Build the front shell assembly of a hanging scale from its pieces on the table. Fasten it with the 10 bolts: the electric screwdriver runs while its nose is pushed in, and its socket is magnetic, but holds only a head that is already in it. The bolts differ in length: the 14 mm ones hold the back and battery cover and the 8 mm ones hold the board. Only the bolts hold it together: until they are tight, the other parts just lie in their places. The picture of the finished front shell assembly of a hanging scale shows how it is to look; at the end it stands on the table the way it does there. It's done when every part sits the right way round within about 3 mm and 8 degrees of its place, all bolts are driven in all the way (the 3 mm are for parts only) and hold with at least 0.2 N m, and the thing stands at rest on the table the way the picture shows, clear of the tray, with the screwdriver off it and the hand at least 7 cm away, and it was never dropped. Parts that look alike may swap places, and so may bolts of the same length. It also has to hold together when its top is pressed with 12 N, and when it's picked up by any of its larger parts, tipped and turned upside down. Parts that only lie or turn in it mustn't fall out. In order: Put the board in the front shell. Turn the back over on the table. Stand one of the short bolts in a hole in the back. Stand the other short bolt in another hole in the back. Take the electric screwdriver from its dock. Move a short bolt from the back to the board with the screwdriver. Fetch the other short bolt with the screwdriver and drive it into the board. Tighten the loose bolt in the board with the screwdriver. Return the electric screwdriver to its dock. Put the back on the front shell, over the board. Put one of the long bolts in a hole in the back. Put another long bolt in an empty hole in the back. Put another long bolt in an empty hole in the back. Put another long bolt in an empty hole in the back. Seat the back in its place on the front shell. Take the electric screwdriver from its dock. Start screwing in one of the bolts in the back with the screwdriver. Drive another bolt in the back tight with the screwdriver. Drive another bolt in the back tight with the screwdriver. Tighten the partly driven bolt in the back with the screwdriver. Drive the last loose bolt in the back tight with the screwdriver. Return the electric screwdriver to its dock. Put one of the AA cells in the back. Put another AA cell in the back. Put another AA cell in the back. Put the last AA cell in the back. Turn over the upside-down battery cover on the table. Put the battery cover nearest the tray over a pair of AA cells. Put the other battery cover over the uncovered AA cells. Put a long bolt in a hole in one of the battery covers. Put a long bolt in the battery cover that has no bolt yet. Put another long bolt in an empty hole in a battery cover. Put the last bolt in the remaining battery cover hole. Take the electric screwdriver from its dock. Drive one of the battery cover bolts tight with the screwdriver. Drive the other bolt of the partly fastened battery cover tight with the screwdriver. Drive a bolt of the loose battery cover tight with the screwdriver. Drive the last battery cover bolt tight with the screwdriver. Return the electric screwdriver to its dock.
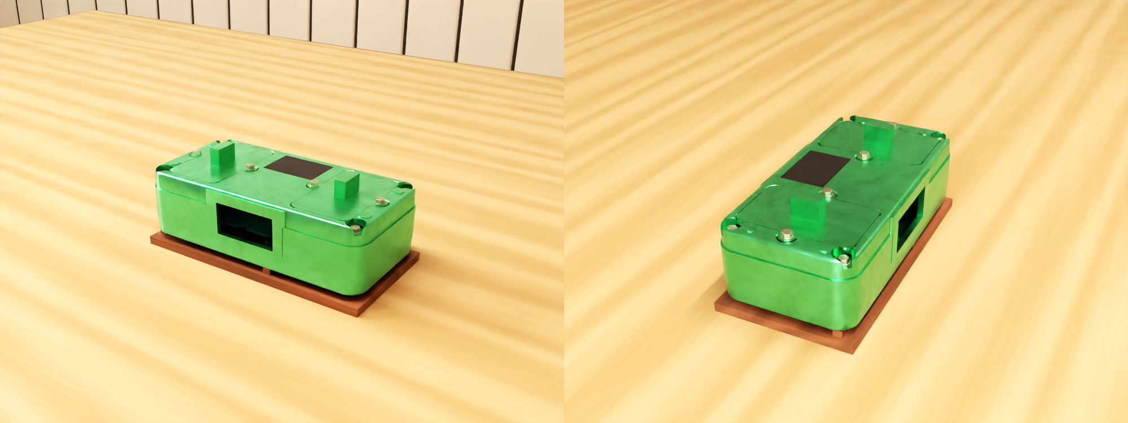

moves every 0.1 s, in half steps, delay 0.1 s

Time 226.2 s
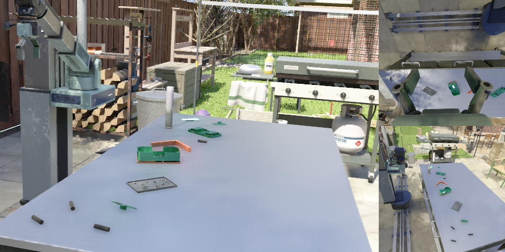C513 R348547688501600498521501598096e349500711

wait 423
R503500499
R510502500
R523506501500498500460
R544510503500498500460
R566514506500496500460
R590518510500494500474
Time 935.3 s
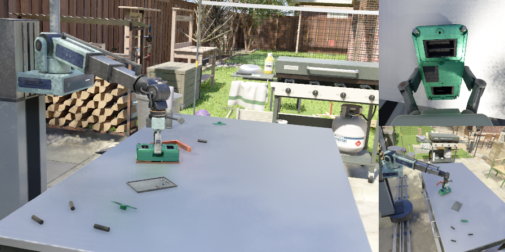C513 R474630687501600499512499401085e455568704

hold
hold
hold
hold
hold
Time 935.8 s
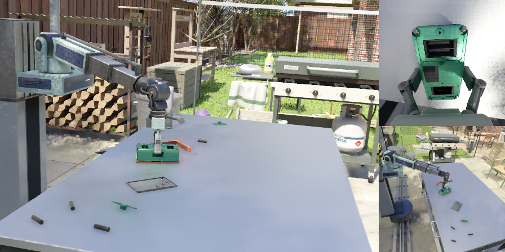C513 R474630687501600499512499401085e455568704

hold
hold
hold
hold
hold
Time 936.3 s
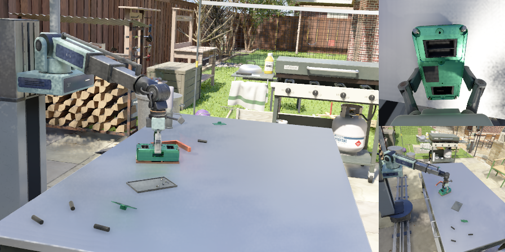C513 R474630687501600499512499401085e455568704

hold
hold
R500504500500500500514
hold
hold
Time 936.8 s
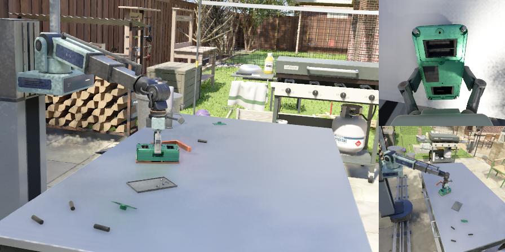C513 R474630687501600499512499401088e455568704

hold
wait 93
R500492500
R500482500
R501466503
R499454509
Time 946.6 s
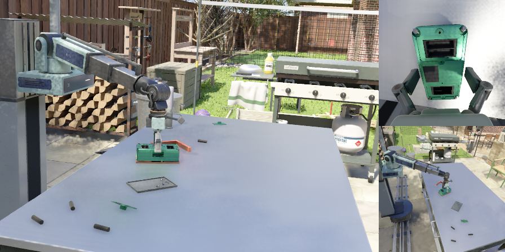C513 R474629687501600499512499401096e455568704

R500448524500496500500
R499448545500494500500
R502450572500490500500
R502448593500488500460
R504448612502484501500
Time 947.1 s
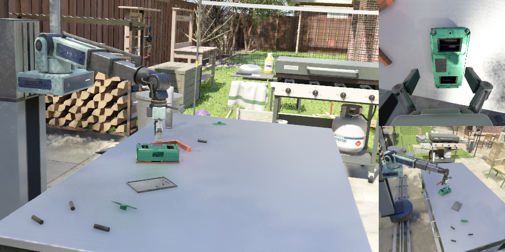C513 R474619694501600499515499401096e455559710

R504448619502484501500
R505450624502482501500
R506452627500482500500
R506452627500482500500
R504454626501482498500
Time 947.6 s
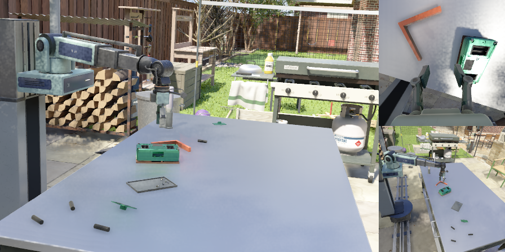C513 R475608719501600499527499404056e454550732

R501456626501482498500
R501456626503482499500
R502456629502482501500
R505456629502482501500
R505456629500482500500
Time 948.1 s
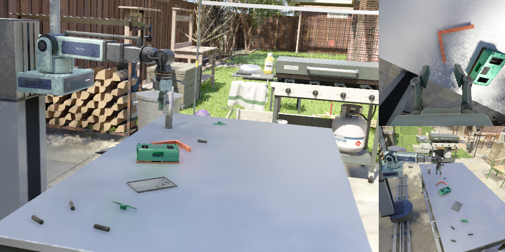C513 R475599745501600500540499408056e452541755

R505458629500482500500
R505458631500482500500
R505458631503482499500
R505458631503482499500
R504458630503482499500
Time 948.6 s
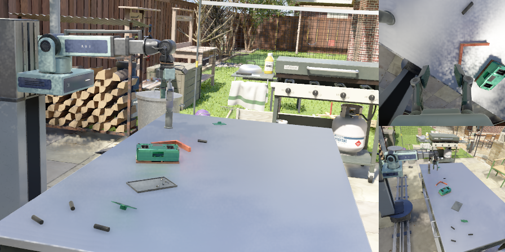C513 R476589773501600499551499414056e452534778

R505460631502482501500
R505462631502482501500
R505464631502482501500
R505466629500482500500
R503468628500482500500
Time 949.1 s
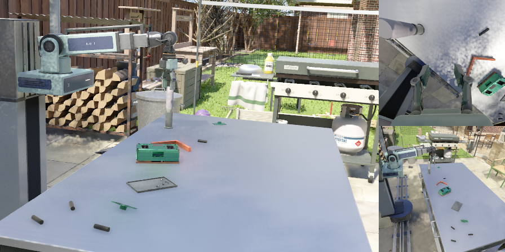C513 R477581801501600500562500422056e452527801

R504472623501482498500
R503480610503484499500
R502490593503488499500
R502504569502490501500
R501516549
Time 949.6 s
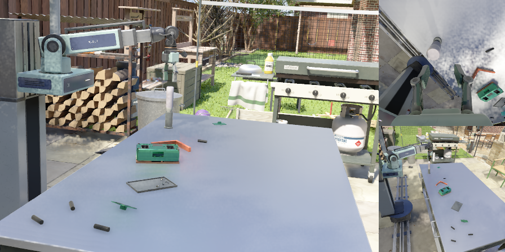C513 R477576825501600500571499430056e453523821

R501522527
R500522514
R499518504
R499514502
R500508500
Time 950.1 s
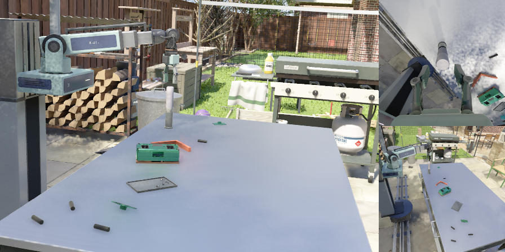C513 R477579832501600500573500432056e453526826

hold
hold
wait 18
R500504500
R499512497499498502500
R501520496
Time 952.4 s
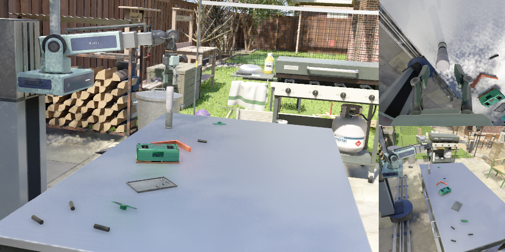C513 R477581832501600501573500432056e453526826

R501524496496498502500
R501526496
R501526498
R500526500
R500526500
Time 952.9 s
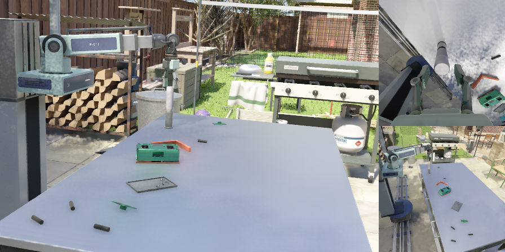C513 R477586831499600499574500433056e454530827

R500526500
R500524500
R500520500
R500512500
R500506500
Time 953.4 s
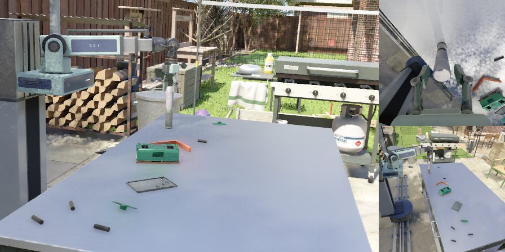C513 R477591831499600499574500433056e454535827

hold
R500502500
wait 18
R500500500500500500460
R500500500500500500460
R500500500500500500460
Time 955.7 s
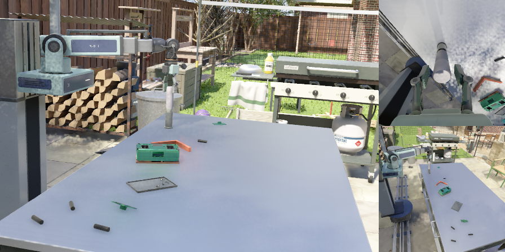C513 R477591831500600499574499433053e454536827

R500500500500500500460
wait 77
R500498500
R500490500
R500478500
R500456500
R500438500
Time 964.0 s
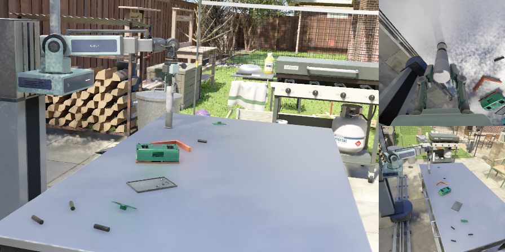C513 R477590831499600499574500433037e454535827

R499426502
R499420502
R500418500
R503420499
R503428495
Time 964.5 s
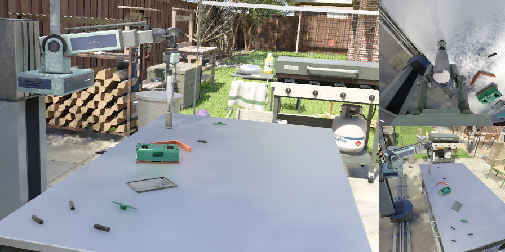C513 R477576831500600499574500433037e454523827

R502442487500498500500
R502456468500494500500
R505468446500492500500
R508478421500488500500
R511484399500486500500
